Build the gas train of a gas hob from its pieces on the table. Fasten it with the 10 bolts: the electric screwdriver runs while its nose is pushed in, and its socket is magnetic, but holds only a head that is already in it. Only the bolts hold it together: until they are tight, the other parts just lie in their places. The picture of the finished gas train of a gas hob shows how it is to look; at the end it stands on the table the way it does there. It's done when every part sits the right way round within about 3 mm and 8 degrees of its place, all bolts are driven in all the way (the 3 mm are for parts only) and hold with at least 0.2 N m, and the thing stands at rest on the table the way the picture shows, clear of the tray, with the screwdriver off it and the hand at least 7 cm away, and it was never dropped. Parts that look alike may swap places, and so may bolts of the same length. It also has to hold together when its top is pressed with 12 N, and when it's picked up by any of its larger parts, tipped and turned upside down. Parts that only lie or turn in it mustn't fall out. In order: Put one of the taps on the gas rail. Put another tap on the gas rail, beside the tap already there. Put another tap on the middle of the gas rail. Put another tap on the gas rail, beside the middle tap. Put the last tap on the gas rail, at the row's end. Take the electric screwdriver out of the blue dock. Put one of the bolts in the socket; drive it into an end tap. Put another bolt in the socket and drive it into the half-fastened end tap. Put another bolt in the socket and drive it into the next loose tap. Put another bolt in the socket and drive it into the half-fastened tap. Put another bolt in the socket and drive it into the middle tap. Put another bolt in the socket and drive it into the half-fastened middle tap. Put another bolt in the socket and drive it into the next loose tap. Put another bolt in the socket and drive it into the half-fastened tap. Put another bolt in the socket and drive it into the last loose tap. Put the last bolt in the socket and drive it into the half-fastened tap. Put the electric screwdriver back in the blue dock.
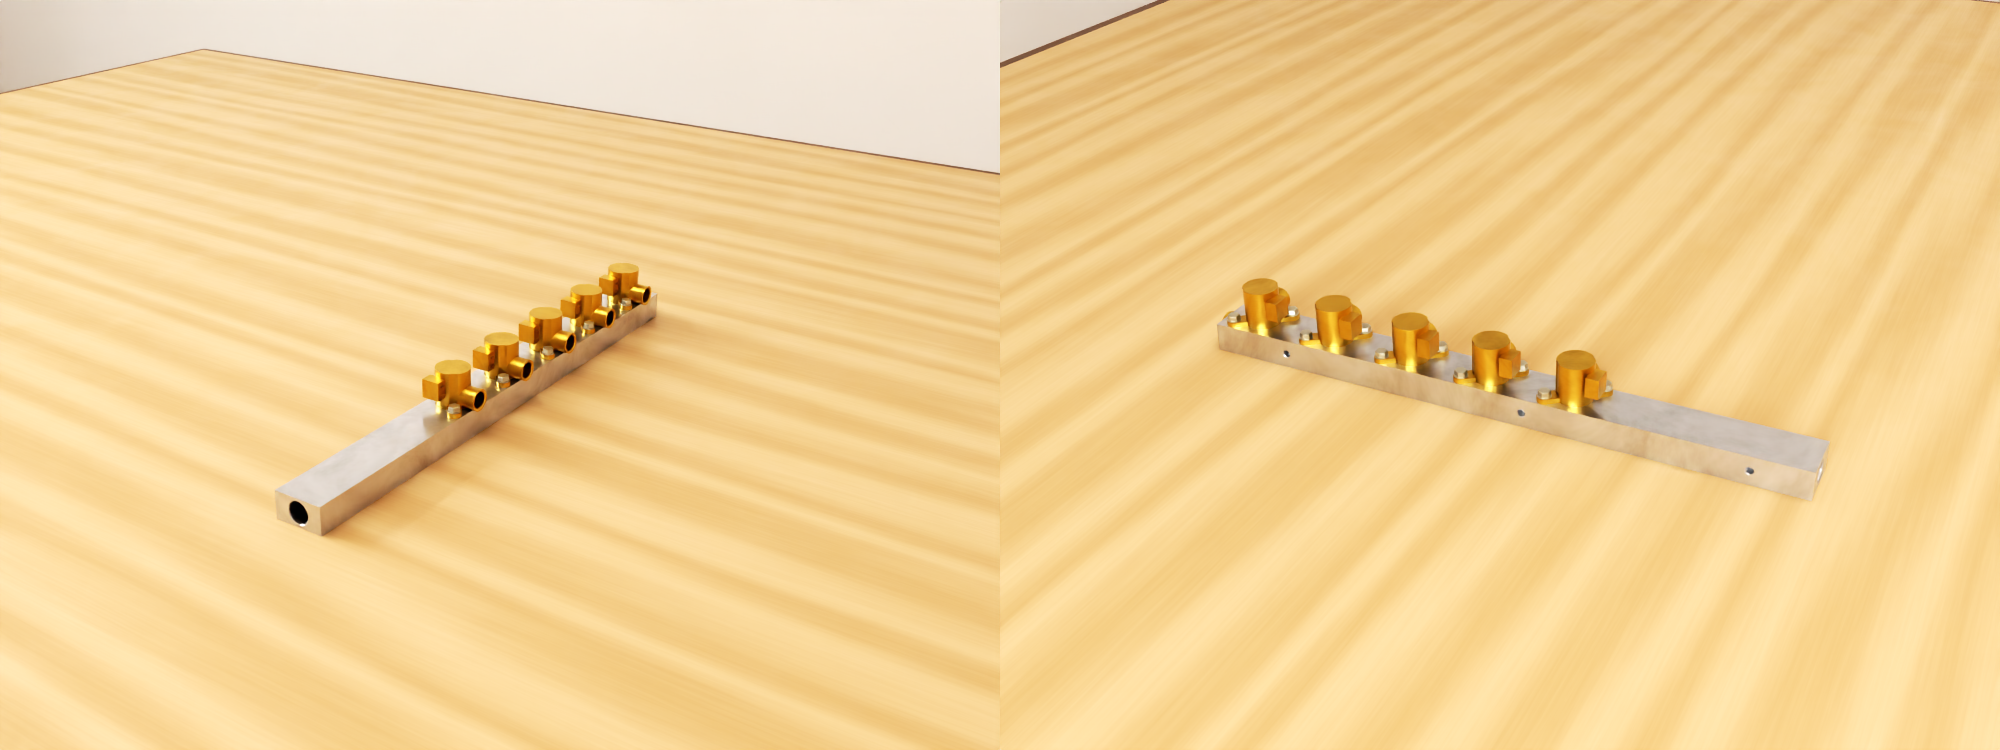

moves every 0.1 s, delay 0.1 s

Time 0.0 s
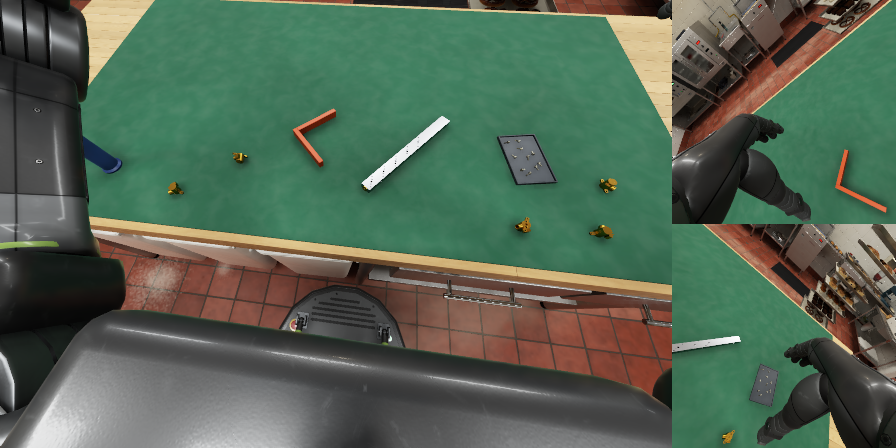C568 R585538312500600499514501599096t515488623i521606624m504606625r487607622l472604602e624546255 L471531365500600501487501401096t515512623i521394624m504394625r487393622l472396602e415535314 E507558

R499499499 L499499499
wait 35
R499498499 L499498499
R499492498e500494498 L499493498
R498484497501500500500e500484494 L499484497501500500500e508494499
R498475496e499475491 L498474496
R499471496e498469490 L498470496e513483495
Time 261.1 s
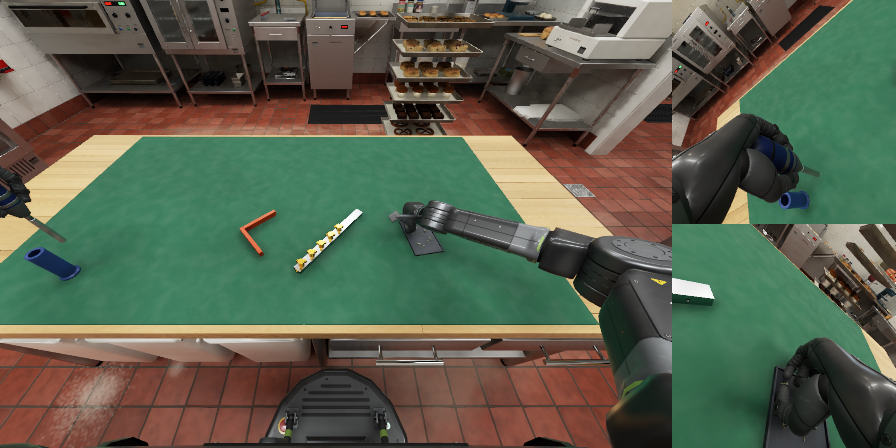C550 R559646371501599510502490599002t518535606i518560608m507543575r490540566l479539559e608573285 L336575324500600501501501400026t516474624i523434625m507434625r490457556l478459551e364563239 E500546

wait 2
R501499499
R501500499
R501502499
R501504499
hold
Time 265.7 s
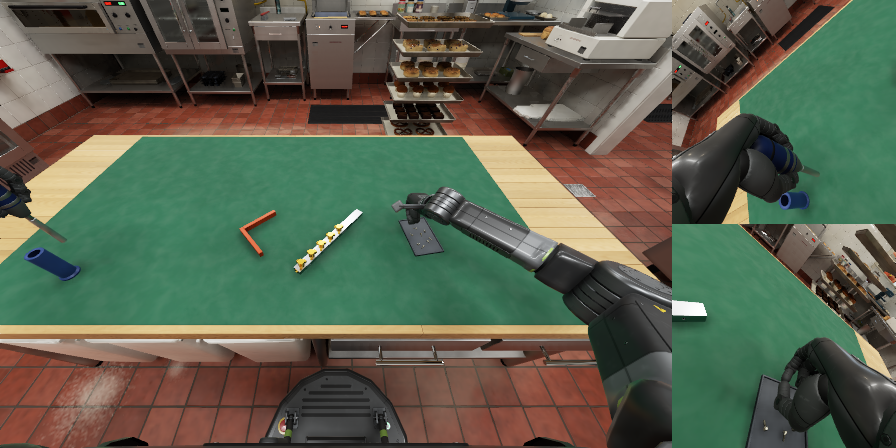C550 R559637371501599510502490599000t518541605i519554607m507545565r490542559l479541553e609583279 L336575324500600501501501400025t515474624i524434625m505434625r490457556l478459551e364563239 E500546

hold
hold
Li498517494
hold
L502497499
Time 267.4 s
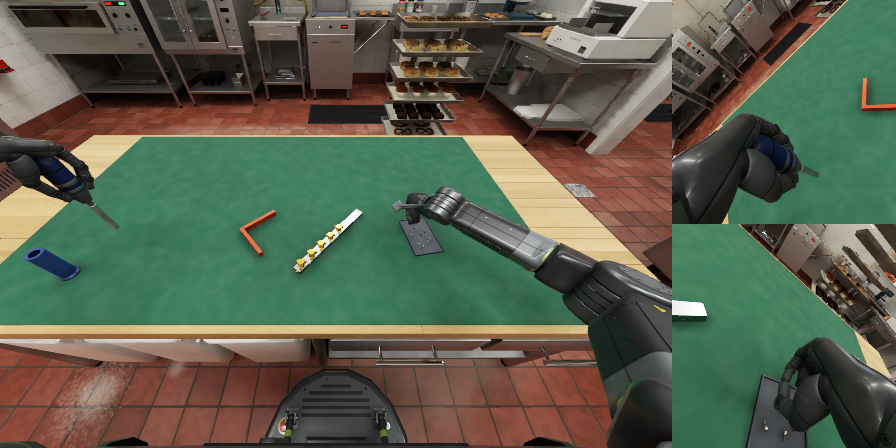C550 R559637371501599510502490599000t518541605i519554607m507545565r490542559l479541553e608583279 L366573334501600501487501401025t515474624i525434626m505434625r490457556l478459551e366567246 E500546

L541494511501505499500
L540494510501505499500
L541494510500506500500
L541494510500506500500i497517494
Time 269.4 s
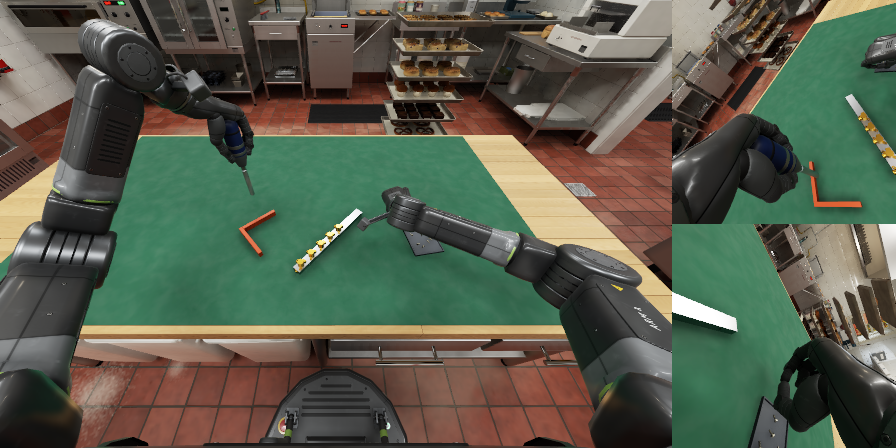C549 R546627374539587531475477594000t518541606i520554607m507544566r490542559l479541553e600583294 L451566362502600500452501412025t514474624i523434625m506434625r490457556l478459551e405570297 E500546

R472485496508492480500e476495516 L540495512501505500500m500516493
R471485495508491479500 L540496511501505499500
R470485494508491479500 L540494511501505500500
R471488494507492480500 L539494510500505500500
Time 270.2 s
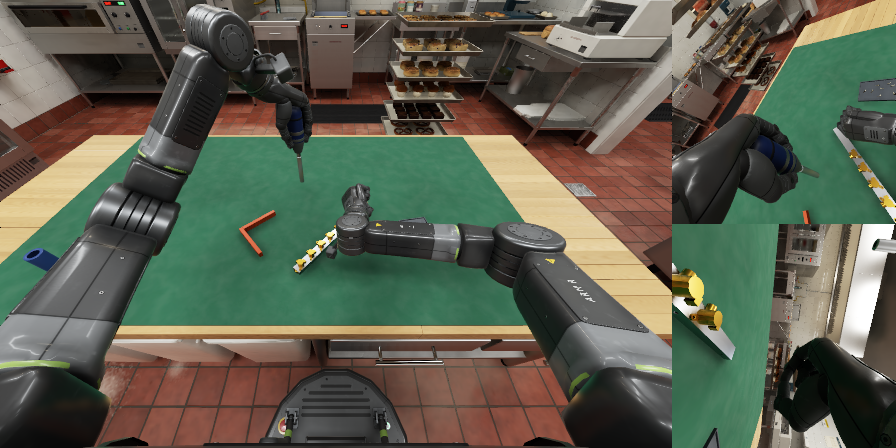C549 R523616372567545559442481579000t518540606i520553607m507544566r490542559l479541553e579579305 L483564373502600500440501420025t514474624i523434625m507434625r490457556l478459551e428563308 E500546

R474489494507492480500 L541494510501505500500
R477489495507493482500 L542495510501505500500
R480489497506493484500 L541495509500505500500
R484490499506494486500 L539495507500505500500
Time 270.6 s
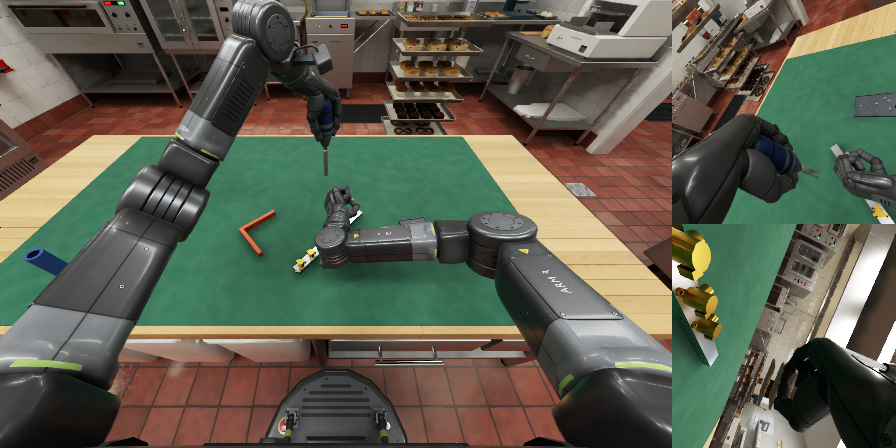C549 R513611370568520570430491571000t518540606i520553607m507544566r490542559l479541553e571577307 L499562378502600500434501424025t515474624i523434625m507434625r490457556l478459551e442557311 E500546

R488491500505495488500 L535496501501504500500
R491493500504496491500 L530498495501503499500
R494494500502497493500e495493503 L524499487
R496496501502498495500 L519500481
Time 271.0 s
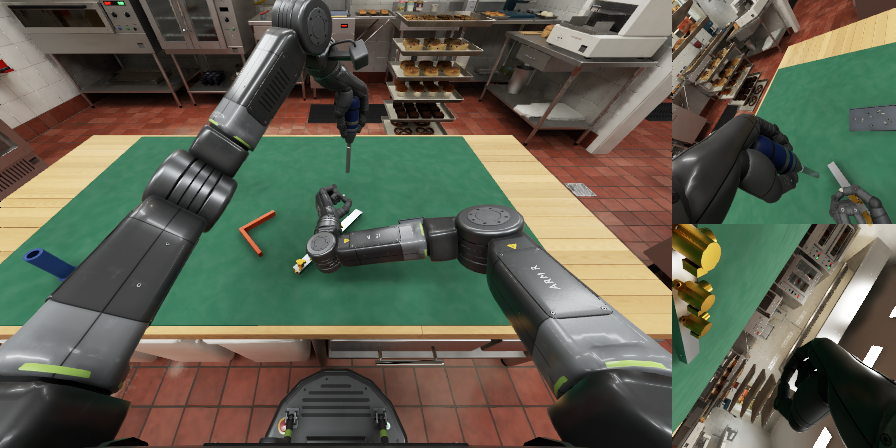C550 R504605367566505575425498566000t518540606i520553607m507544566r490542559l479541553e563573304 L509560374502600500430502428025t515474624i523434625m507434625r490457556l478459551e447552308 E500546

R499497502 L516501479
R501498502 L512501481
L510500485
L507499489500501500500
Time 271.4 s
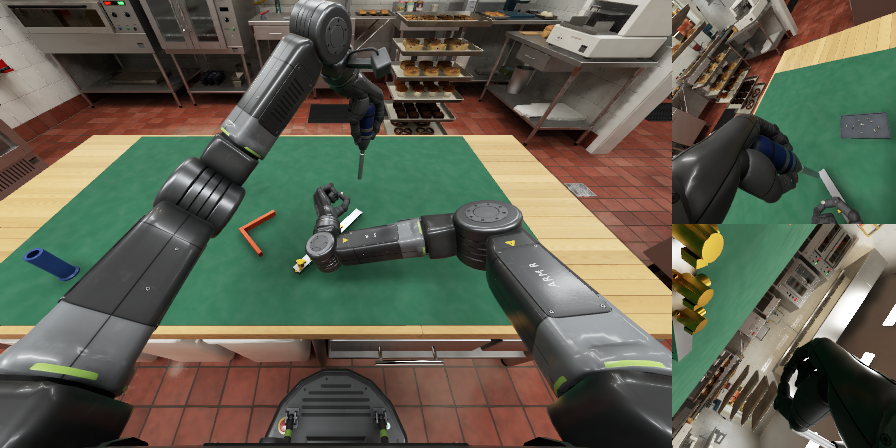C550 R504604368565502576424499565000t518540606i520553607m507544566r490542559l479541553e563572305 L515561367503600500430502428025t515474624i523434625m507434625r490457556l478459551e448556308 E500546

L504498494
hold
hold
hold
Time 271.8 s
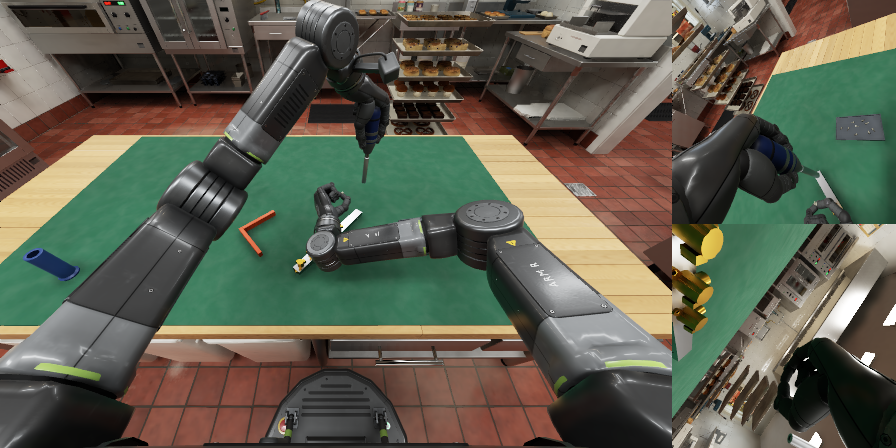C550 R504604368565502576424499565000t518540606i520553607m507544566r490542559l479541553e563572305 L516561365503600500430502429025t515474624i523434625m507434625r490457556l478459551e448556308 E500546

Lt505468487
hold
hold
hold
hold
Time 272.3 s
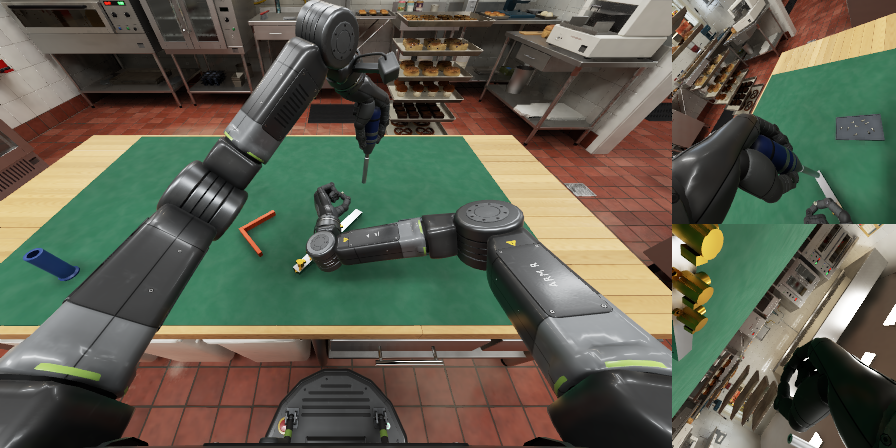C550 R504604368565502576424499565000t518540606i520553607m507544566r490542559l479541553e563572305 L517561365503600500430502429025t515474624i523434625m507434625r490457556l478459551e448556308 E500546

Rt501502499
hold
hold
Lt504468488
hold
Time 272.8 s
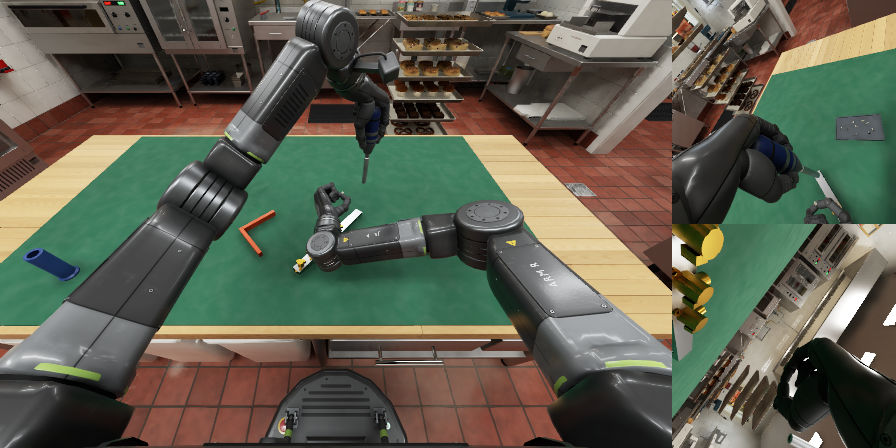C550 R504604368565502576424499565000t519540606i520553607m507544566r490542559l479541553e563572305 L517561365503600500430502429025t515474624i523434625m507434625r490457556l478459551e448556308 E500546

hold
Li498517494
Rt500502499
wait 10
L498499498500501500500
L495499498500504500500
L490500499500508500500
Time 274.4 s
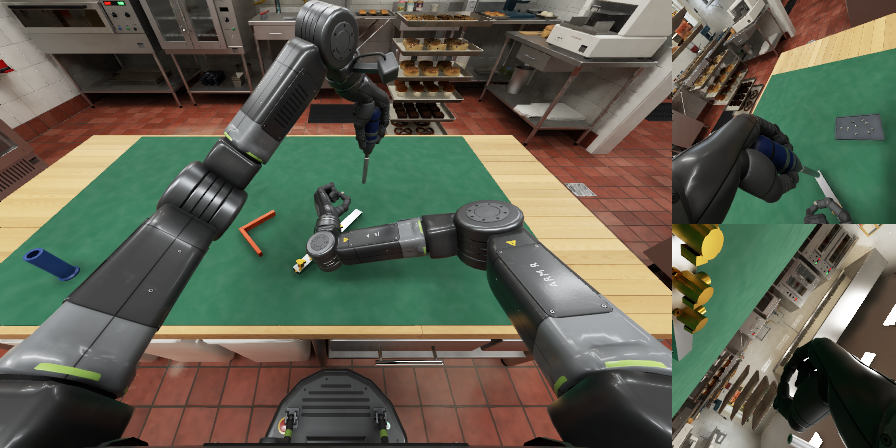C550 R504604368565502576424499565000t519540606i520553607m507544566r490542559l479541553e563572305 L516561365502600500428502431025t515474624i524434625m507434625r490457556l478459551e447556308 E500546

L485501501500513500500
L480503501500517500500
L477504501501521500500
L477505500501521499500
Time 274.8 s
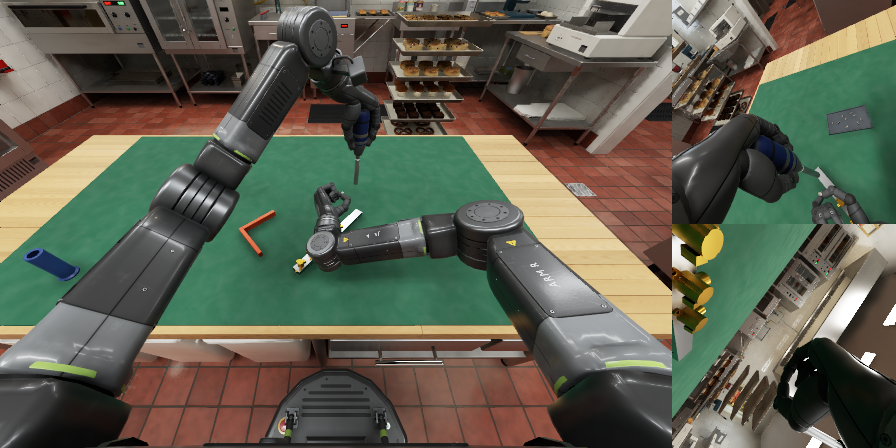C550 R504604368565502576424499565000t519540606i520553607m507544566r490542559l479541553e563572305 L510563366502600500417502445025t515474624i524434625m507434625r490457556l478459551e444557308 E500546

L480504501500518499500
L486503500500513500500
L492501499500508500500
L497500499500504500500
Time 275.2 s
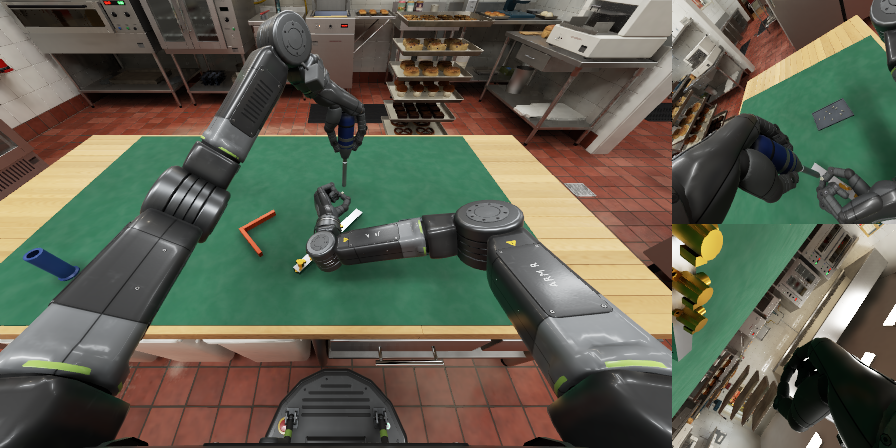C549 R508606372565502576424499565000t519540606i520553607m507544566r490542559l479541553e567574309 L507567370503600500406503466025t515474624i524434625m507434625r490457556l478459551e445560311 E500546

hold
hold
L500498498
hold
hold
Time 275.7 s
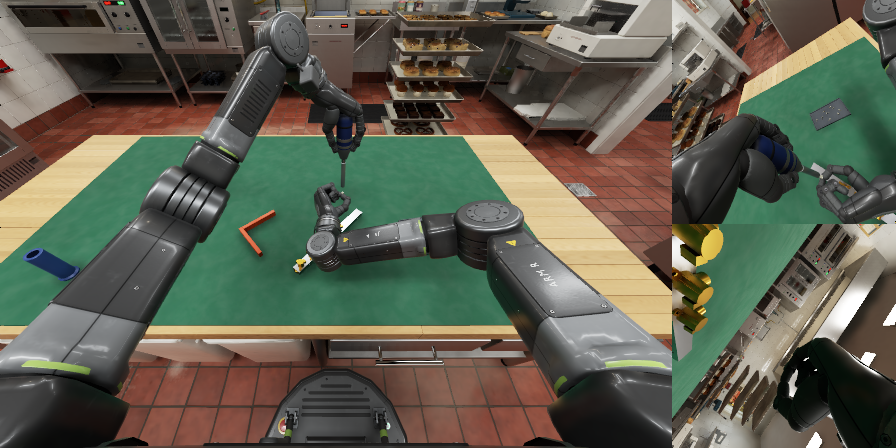C550 R504604368565502576424499565000t519540606i520553607m507544566r490542559l479541553e563572305 L502566367503600499405503467025t515474624i524434625m507434625r490457556l478459551e440558307 E500546

hold
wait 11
Lt505468488
hold
hold
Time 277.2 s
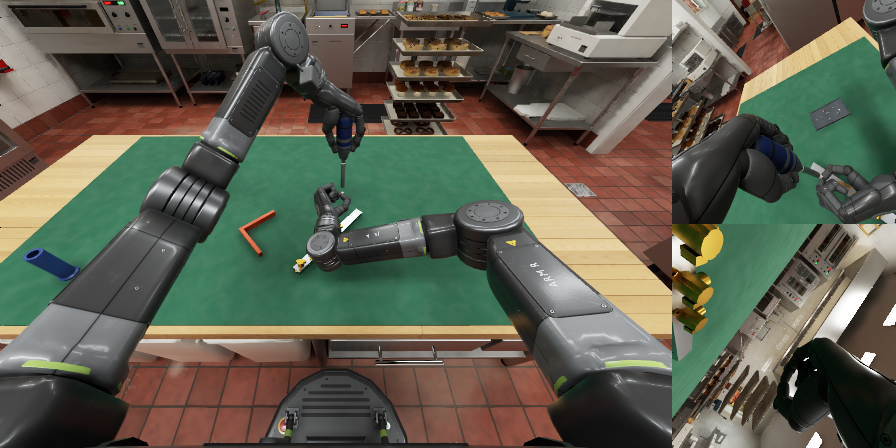C550 R504604368565502576424499565000t519540606i520553607m507544566r490542559l479541553e563572305 L502566367503600499406503467025t516474624i524434625m507434625r490457556l478459551e440558307 E500546

hold
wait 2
Lt503468487
hold
hold
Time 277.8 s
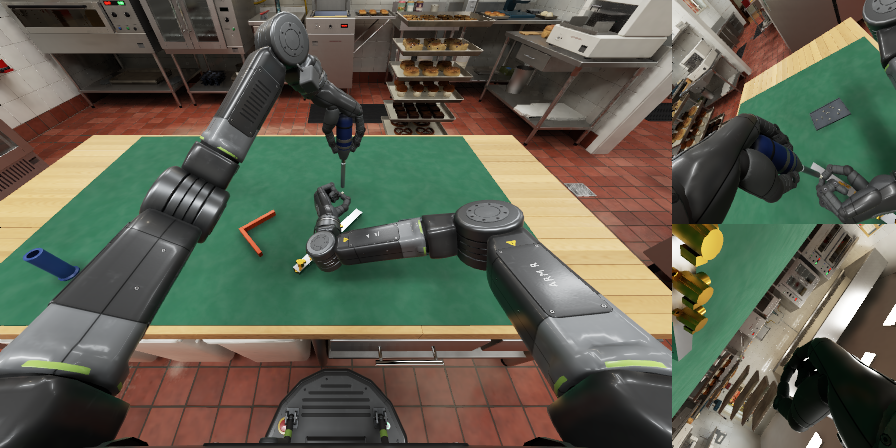C550 R504604368565502576424499565000t519540606i520553607m507544566r490542559l479541553e563572305 L502566367503600499406503467025t517474624i524434625m507434625r490457556l478459551e440558307 E500546

Lt503468488
Rt499502499i500498499
R500496498
R499493496
R499489496
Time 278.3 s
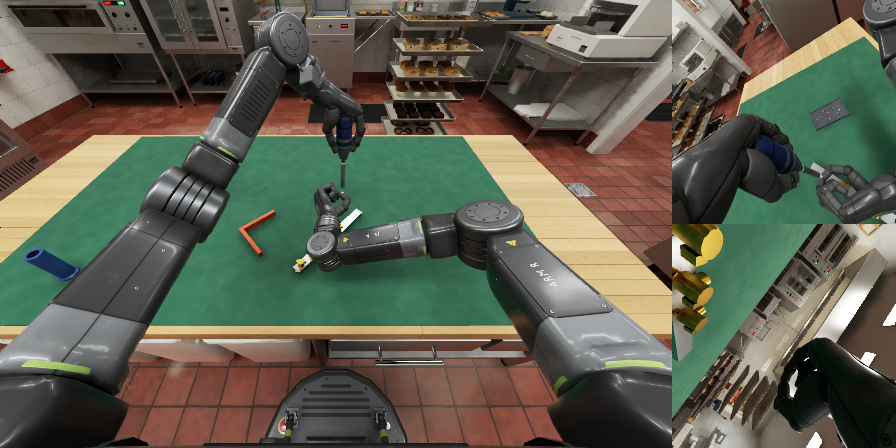C550 R504604368565502576424499565000t518540606i519553607m507544566r490542559l479541553e563572305 L502566367503600499406503467025t516474624i524434625m507434625r490457556l478459551e440558307 E500546

R500487497
R501488499
R500492499
R500494499
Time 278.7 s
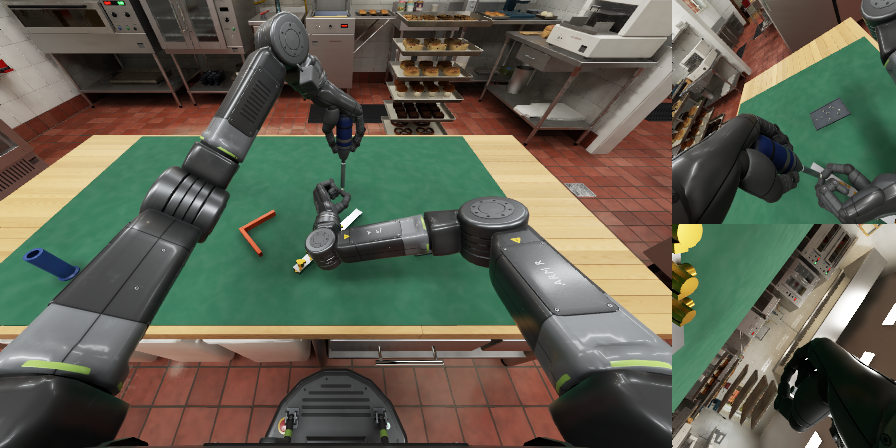C550 R504599367565502576424499565000t518540606i519553607m507544566r490542559l479541553e564570305 L502566366503600499406503467025t516474624i524434625m507434625r490457556l478459551e440558307 E500546

R500495499 Lt502468488
R500496499
R500497499
R500497499
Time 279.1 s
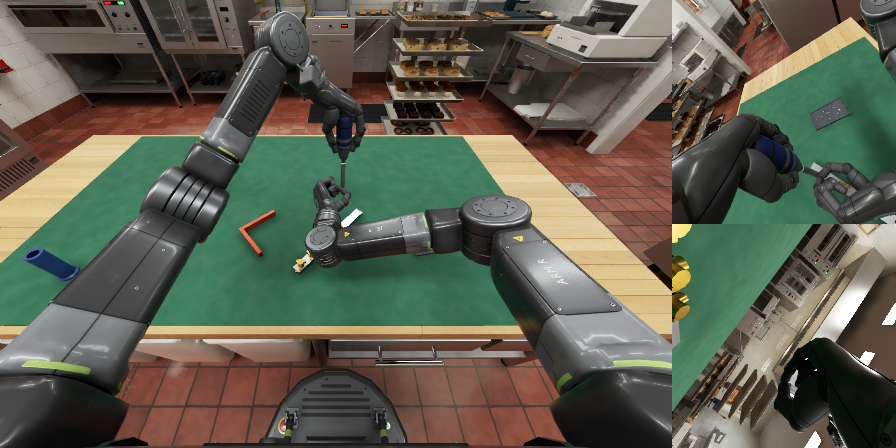C550 R504598367565502576424499565000t518541606i519553607m507544566r490542559l479541553e564569305 L502566367503600499406503467025t515474624i524435625m507434625r490457556l478459551e440558307 E500546

R501498500
R501498500
hold
R500497499
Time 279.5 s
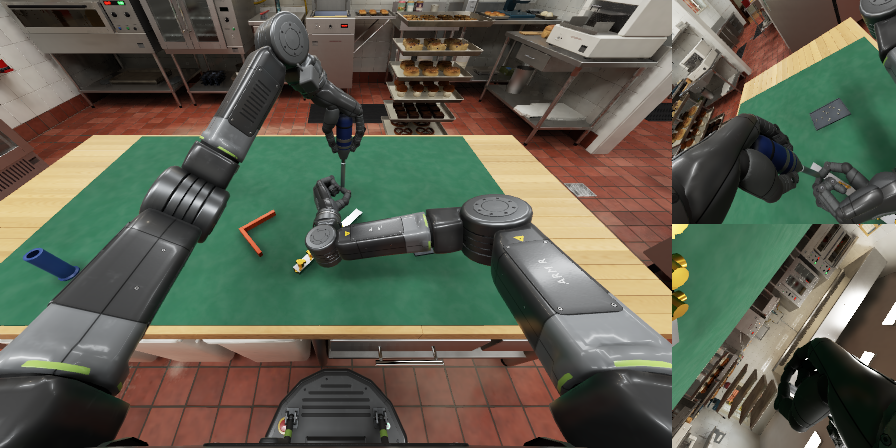C550 R504598368565502576424499565000t518541606i519553607m507544566r490542559l479541553e564569305 L502566367503600499406503467025t515474624i524435625m507434625r490457556l478459551e440558307 E500546

Lt504468488
hold
hold
R500499499
